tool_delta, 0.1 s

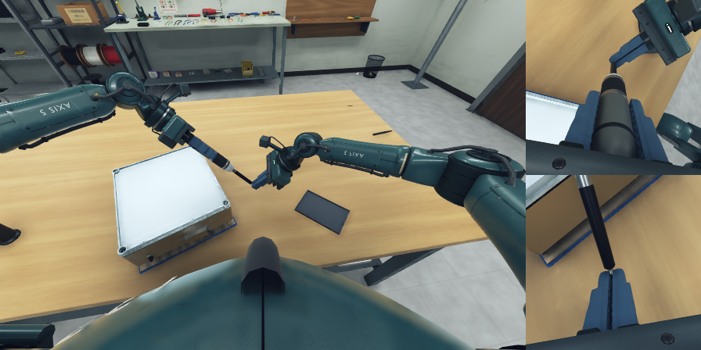R -21 461 378, -66 75 -1, -1 0 100, 2. L -141 330 377, 63 78 0, 50 -41 -76, 29. Base. Head 0 48. Camera 529, 0 74 67, 100 0 0

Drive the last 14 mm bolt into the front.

R501500500500500500499 L500500501500500500486 B500500500
